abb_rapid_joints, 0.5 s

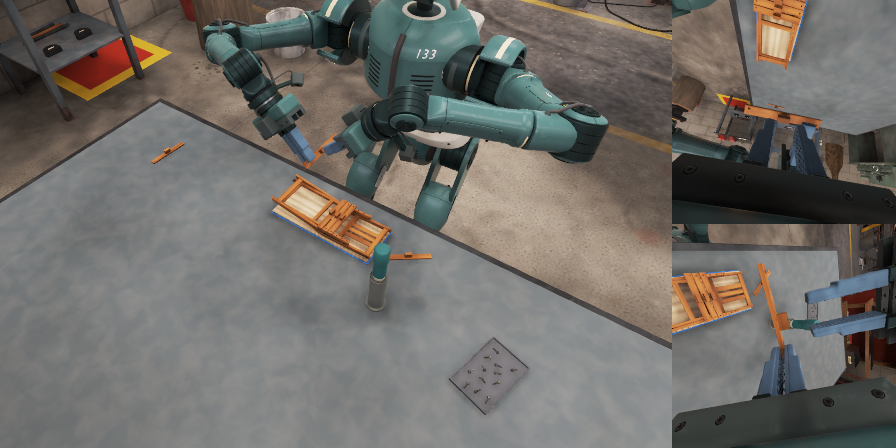R joints 94 36 -75 93 -63 69 -122, 478 -16 1070, -1 69 -72, 1 72 69, 4. L joints 110 42 -91 102 -49 60 -34, 439 28 1096, 0 -71 -70, 100 0 -1, 26. Torso joints 332. Base. Camera 1041 441 1704, -54 -37 -76, -56 83 0
T_ROB_R: MoveAbsJ [93.7,35.5,-74.7,92.9,-62.7,69.4,-121.9], vmax, fine, tool0;
T_ROB_R: g_MoveTo 4.1;
T_ROB_L: MoveAbsJ [110.2,42.4,-91.5,102.0,-49.0,59.5,-34.3], vmax, fine, tool0;
T_ROB_L: g_MoveTo 25.9;
Set_torso [332.5];
Set_base [0.0,0.0,0.0];

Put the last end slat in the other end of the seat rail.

T_ROB_R: MoveAbsJ [93.4,35.4,-74.3,93.0,-62.8,68.8,-122.3], vmax, fine, tool0;
T_ROB_R: g_MoveTo 0.1;
T_ROB_L: MoveAbsJ [110.1,42.4,-91.5,102.0,-49.0,59.4,-34.4], vmax, fine, tool0;
Set_base [0.0,0.1,0.0];
